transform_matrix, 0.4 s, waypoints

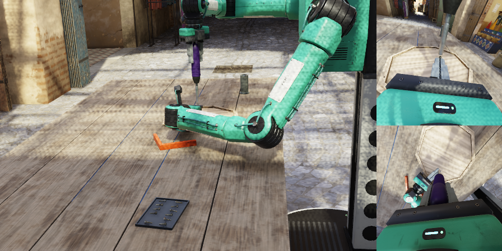R 544 -27 266, 0 0 -100, -71 -70 0, 33. L 545 -17 74, -25 -96 -12, -97 25 0, 2. Base. Camera 268 1773 589, 17 -94 -31, -99 -16 -5
right matrix: 0.704 -0.710 -0.001 0.544 -0.710 -0.704 0.001 -0.027 -0.001 0.000 -1.000 0.266; gripper: 0.033
left matrix: -0.029 -0.967 -0.253 0.545 -0.122 0.254 -0.959 -0.017 0.992 0.003 -0.125 0.074; gripper: 0.002
base: 0.000 0.000 0.000

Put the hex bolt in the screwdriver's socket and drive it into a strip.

right matrix: 0.709 -0.705 0.003 0.543 -0.705 -0.709 0.005 -0.027 -0.001 -0.005 -1.000 0.259; gripper: 0.023
left gripper: 0.000
